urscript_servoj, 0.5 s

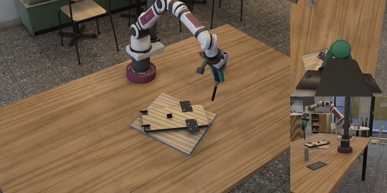R joints 0 37 70 0 91 -128, 473 103 235, -4 43 -90, 100 6 -1, 30. Camera 1183 -754 1045, -63 42 -65, 55 83 0
servoj([0.0049, 0.6516, 1.2268, -0.0080, 1.5891, -2.2297])
rq_move(161)

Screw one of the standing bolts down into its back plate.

servoj([0.2568, 0.7585, 1.0972, -0.0722, 1.7652, -2.5126])
rq_move(255)
